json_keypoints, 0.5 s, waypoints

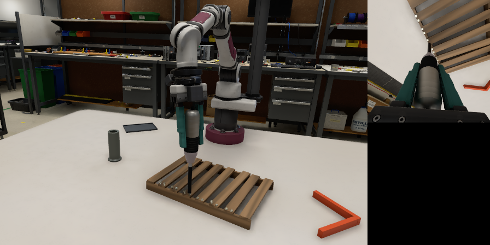R 535 -14 183, 13 14 -98, -70 72 1, 36. Camera 1126 136 428, -91 -27 -31, -29 96 3
{"arm": {"points": [519.3, -30.5, 301.1, 554.7, -34.2, 183.2, 515.8, 5.8, 183.5]}}

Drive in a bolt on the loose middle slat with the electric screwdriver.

{"arm": {"points": [518.1, -30.7, 296.9, 549.8, -31.3, 178.9, 517.9, 1.6, 179.0]}}
